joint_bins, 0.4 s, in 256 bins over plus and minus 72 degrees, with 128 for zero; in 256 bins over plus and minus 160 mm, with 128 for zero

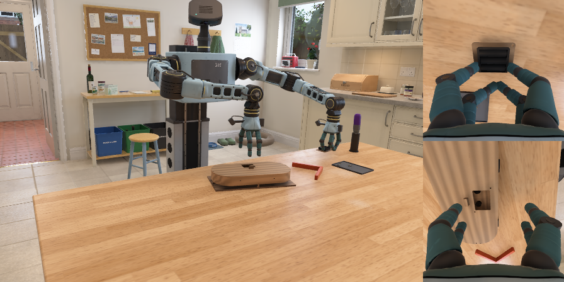R joints 80 17 -92 91 80 -86 -86, 443 -1 876, 0 -1 -100, -95 32 0, 104, tips 18 -60 131, 19 60 131, -19 60 131, -19 -59 131. L joints 20 76 -33 85 78 -76 -79, 416 518 808, 0 0 -100, -16 99 0, 40, tips 18 27 130, 19 -28 131, -19 2 127, -19 12 128. Torso joints 687. Base. Camera 1449 -787 1228, -83 50 -25, 51 86 2

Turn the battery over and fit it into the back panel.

128 128 128 128 128 128 128 236 128 128 128 128 128 128 128 128 128 128 128 128 128 132 130 131 131 126 129 58 128 128 128 128 128 128 128 128 128 128 128 128 128 128 128 128
